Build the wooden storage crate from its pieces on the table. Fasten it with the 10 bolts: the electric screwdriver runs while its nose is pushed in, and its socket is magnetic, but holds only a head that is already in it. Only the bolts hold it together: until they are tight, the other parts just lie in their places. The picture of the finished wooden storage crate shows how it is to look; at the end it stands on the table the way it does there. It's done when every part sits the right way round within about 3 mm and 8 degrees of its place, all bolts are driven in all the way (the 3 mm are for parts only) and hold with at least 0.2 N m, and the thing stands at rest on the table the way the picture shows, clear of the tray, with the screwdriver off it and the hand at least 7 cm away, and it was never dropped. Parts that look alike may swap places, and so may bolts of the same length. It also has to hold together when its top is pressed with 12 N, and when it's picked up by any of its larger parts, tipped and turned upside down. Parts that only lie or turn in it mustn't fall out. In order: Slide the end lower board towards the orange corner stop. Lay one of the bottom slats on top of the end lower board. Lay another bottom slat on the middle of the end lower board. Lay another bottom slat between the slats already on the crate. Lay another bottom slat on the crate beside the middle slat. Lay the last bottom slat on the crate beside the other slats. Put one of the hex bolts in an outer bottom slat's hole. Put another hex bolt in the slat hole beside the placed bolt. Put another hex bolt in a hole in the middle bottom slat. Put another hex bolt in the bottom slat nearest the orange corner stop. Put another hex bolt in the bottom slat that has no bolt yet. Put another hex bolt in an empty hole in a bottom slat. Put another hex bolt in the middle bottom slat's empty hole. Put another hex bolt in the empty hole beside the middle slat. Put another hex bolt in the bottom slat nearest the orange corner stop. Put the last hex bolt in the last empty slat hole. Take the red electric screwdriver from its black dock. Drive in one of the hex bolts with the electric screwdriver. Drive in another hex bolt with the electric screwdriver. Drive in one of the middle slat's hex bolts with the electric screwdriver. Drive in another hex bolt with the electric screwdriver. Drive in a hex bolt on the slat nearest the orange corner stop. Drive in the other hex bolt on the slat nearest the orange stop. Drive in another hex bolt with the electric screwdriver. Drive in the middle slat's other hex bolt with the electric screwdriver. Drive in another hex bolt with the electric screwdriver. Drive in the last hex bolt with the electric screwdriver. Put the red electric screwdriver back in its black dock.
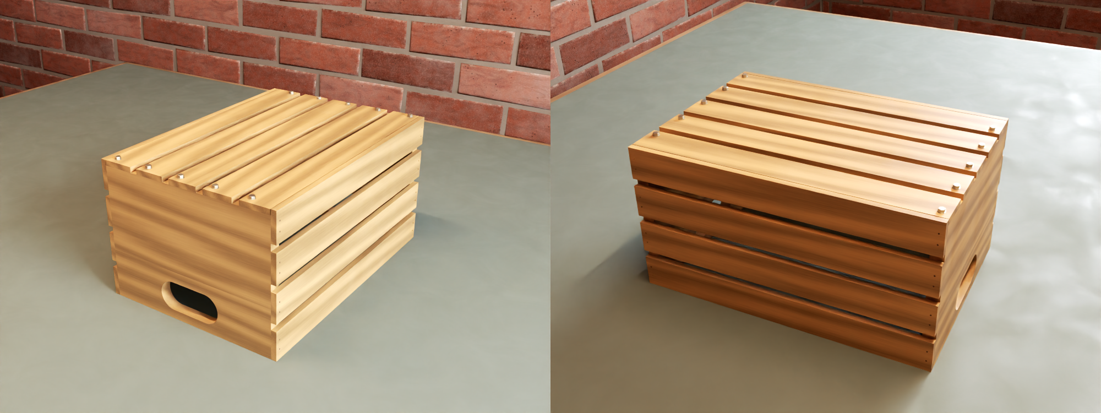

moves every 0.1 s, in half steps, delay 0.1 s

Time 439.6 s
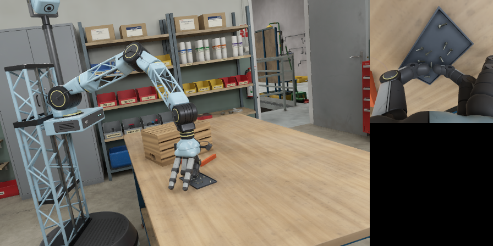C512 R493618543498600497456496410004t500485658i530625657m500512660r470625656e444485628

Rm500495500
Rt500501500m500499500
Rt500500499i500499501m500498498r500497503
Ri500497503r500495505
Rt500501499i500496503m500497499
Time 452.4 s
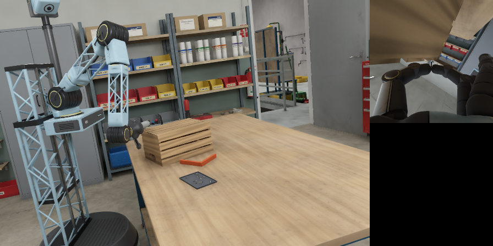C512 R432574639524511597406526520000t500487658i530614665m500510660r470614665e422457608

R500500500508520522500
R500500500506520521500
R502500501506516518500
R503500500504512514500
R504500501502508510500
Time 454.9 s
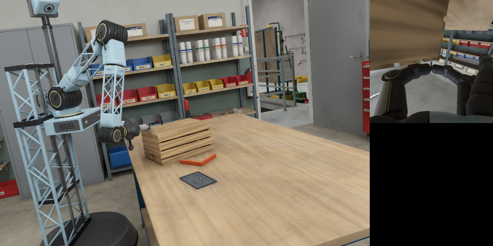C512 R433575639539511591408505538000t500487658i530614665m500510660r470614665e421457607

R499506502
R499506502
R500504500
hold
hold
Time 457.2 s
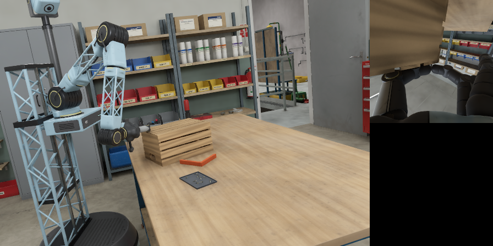C512 R433577639539511591408505538000t500487658i530614665m500510660r470614665e422458606

Rt500499500m500501500
hold
Rt500498500
Rt500496500i500504497m500504500r500504497
Rt500497500i500507495r500507495
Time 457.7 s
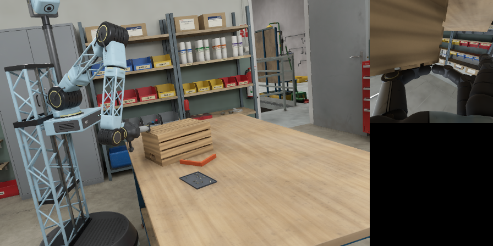C512 R433577639539511591408505538001t500486658i530614665m500511660r470614665e422458606

Ri500508494r500508493
Ri500506495r500506495
Ri500503497r500504496
Ri500502498
Ri500503497r500502499
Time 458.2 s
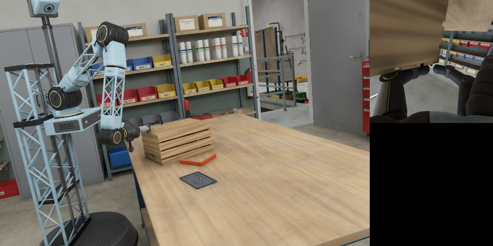C512 R433577639539511591408505538007t500484658i530622660m500514660r470623658e422458606

hold
Ri500504496
hold
hold
Ri500503497
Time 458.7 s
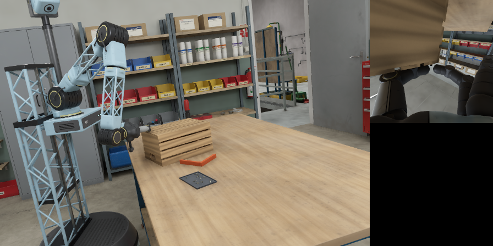C512 R433577639539511591408505538007t500484658i530621660m500514660r470625657e422458606

hold
hold
Ri500503497
hold
hold
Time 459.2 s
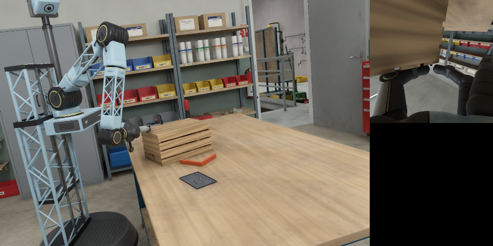C512 R433577639539511591408505538007t500484658i530620661m500514660r470625657e422458606

Ri500503497
hold
Ri500503497
Ri500503497
Ri500506494
hold
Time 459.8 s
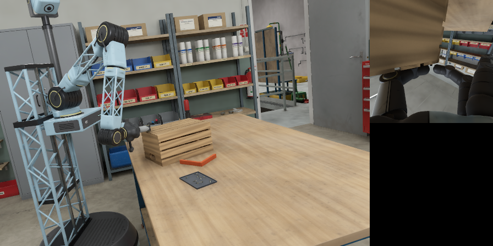C512 R433577639539511591408505538007t500484658i530618663m500514660r470625657e422458606

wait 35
R500498497
R502488486e480486483
R506478468t500501500m500499500e463474469
R517474449i500504496m500498499r500498502
R531476435i500503498r500495505
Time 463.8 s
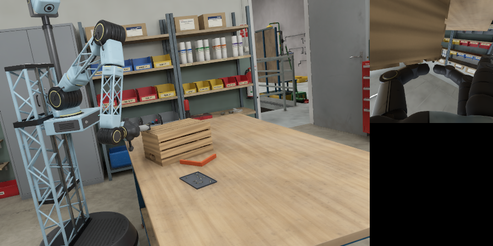C512 R433574635539511591408505538007t500484658i530619662m500514660r470625657e418456603

R545482425i500502499m500498499r500493506e470496467
R549488416t500501500i500501499r500495504e466502453
R554494414i500505496m500500501r500504496e475514455
R558498418499502502500e473514454
R561500418491502505500i500505496
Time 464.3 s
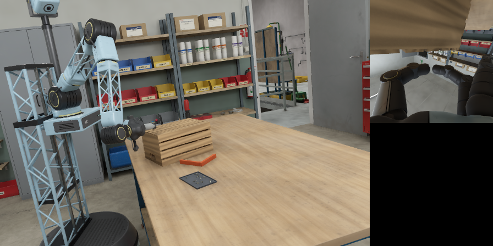C512 R446570613538512592407505538004t500485658i530620661m500512660r470621660e410456592

R559502414482502509500i500504496
R561508421473504514500
R563510422467504517500
R563512422461504519500i500501499
R564516423456504521500
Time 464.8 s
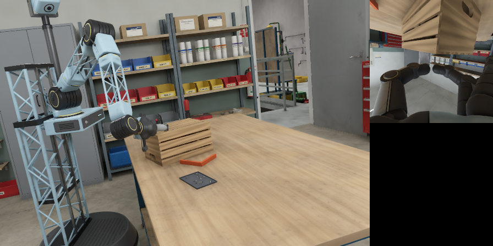C512 R461572593536531588407503538004t500485658i530624657m500513660r470625657e411455594

R566518425452506523500
R565522426451506524500
R563526431448506524500
R561532434445508525500
R561536436444508526500
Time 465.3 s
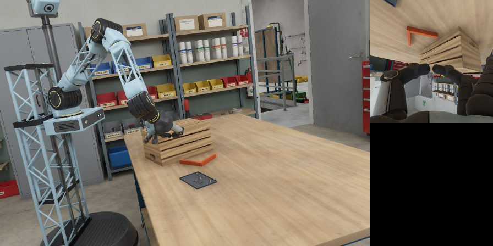C512 R477578572528570566408500540004t500485658i530625657m500513660r470625657e418454605

R559542440444508526500
R558554444444506523500
R552562450445506522500
R544572456449506520500
R539580462455506517500e566580577
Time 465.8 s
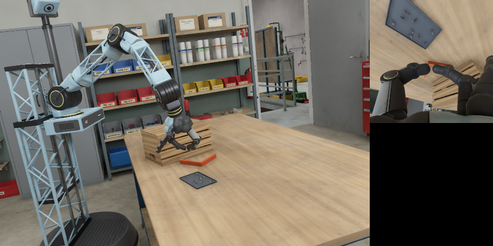C512 R493593554510597520411500545004t500485658i530625657m500513660r470625657e436467625

R529580472464504512500
R518574484476502506500e541572542
R508560491487502503500
R503546497
R501524498
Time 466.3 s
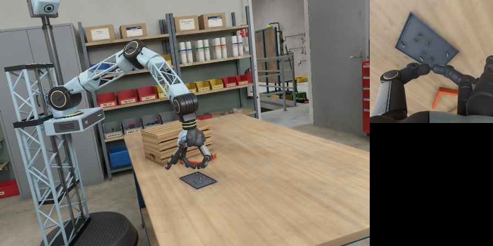C512 R499611548503600499412503548004t500485658i530625657m500513660r470625657e445483633

hold
hold
R499500502
hold
hold
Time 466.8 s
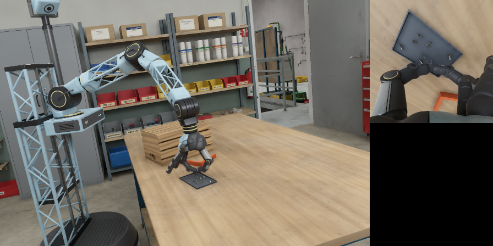C512 R499613548503600498412504548004t500485658i530625657m500513660r470625657e445484633

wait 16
R500504500500494500500t500499500m500501500
R500512500500484500500
R500518500500480500500
R500520500500484500500
R500514500500496500500
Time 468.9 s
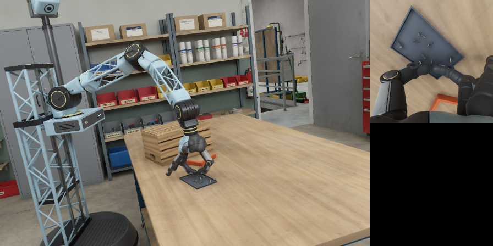C512 R499616548503600499407504538006t500484658i530625657m500513660r470625657e445485631

R500508500500514500500
R500502500500522500500
R502502501500522500500
R500500500500516500500
hold
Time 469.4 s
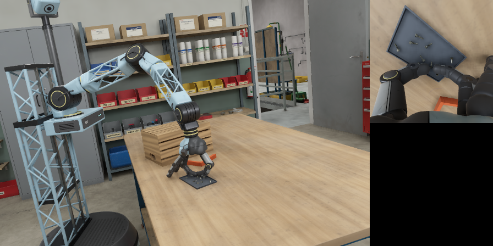C512 R499618548503600498413503549006t500484658i530625657m500513660r470625657e446487632

hold
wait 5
Rt500503500m500497500
Rt500505500m500495500
Rm500495500
Rt500504500m500495500
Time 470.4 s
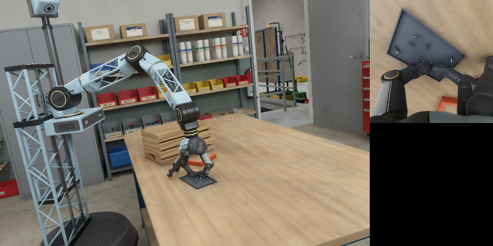C512 R499618548503600498414503550000t500487658i530625657m500510660r470625657e446487632

Rt500500499i500499501m500498498r500499501
Ri500495504m500498498r500496504
Ri500494505r500495505
Ri500493505r500493506
Ri500495504r500496503
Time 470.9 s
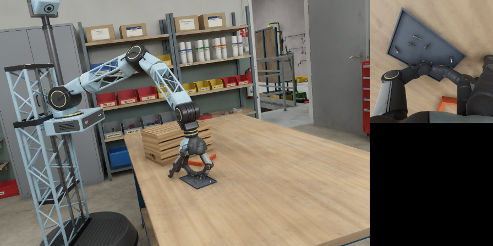C512 R499618548503600498414503550000t500487658i530620661m500509660r470621661e446487632

Ri500496504r500499501
Rr500497502
Rt500501499i500496503r500496503
Ri500500499r500498501
Ri500501499r500497502
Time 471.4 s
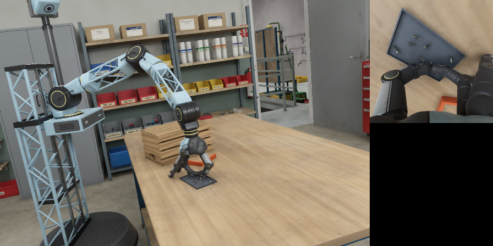C512 R499617548502600499414503551000t500486658i530618663m500509660r470618663e446487632

Ri500497502r500497502
Rm500499500
R500496500
R499478502504498498500
R492458506510494498500
R481438513517492496500
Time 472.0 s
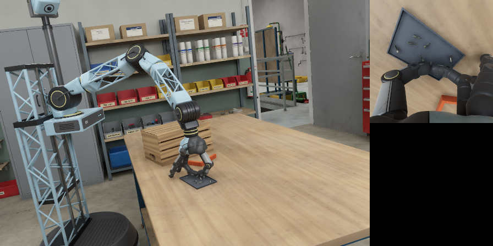C512 R499615548503600501413502550000t500486657i530615664m500510660r470615664e444483631

R472428524524488494500
R462422536529486493500
R451422545532484493500
R448428553533484491500
R445436556536484491500
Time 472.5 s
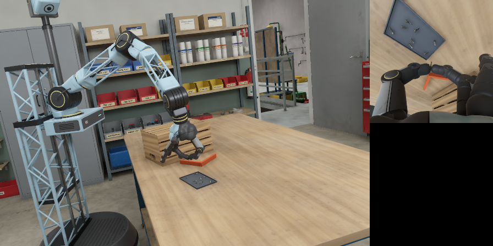C512 R489595557508597524408498539000t500486657i530615665m500510660r470615665e433464624

R440442559537484490500
R439448564537482487500
R438452565537482487500e461458472
R438456565537484487500
R438458568536486486500
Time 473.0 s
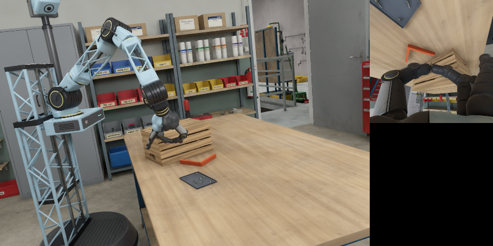C512 R474581574512584553403499524000t500487657i530615665m500510660r470615665e422450617

R434462570537486484500
R434464573538486482500
R437470572538486482500
R437474575537486481500
R438478581536488478500
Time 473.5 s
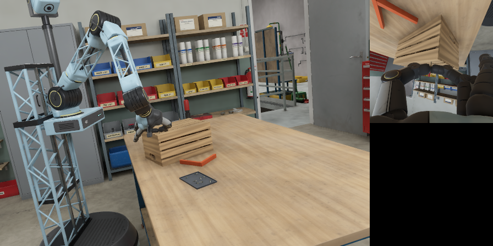C512 R457571594516561578401509513000t500487657i530615665m500510660r470615665e412443610

R438484584536488478500
R439492585538490480500e494516469
R445500587539492478500
R454510586536492478500
R464522577530494480500
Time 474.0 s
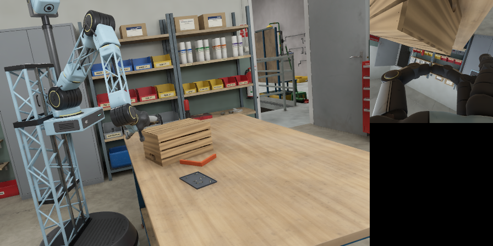C512 R441568616518529594404525511000t500487657i530615665m500510660r470615665e410447602

R476532566524496484500
R487534549519496490500
R496528530511498493500
R498514514
R499504504
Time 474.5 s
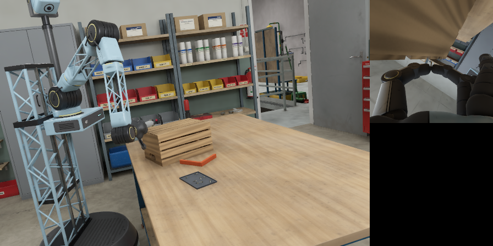C512 R437575630518511598407534513000t500487657i530615665m500510660r470615665e414457596

hold
hold
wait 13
R500500500502500501500
R500500500502504504500
R500500500502508510500
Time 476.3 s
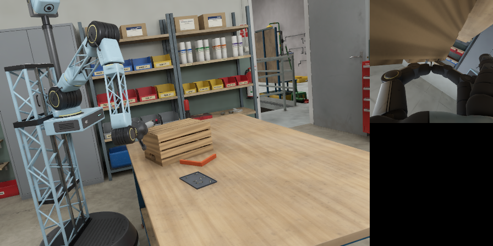C512 R437575630518511598407534513000t500487657i530615665m500510660r470615665e414457596

R499500502503514515500
R500500500505518519500
R498498499503520521500
R498498499505520522500
R500498500503518521500
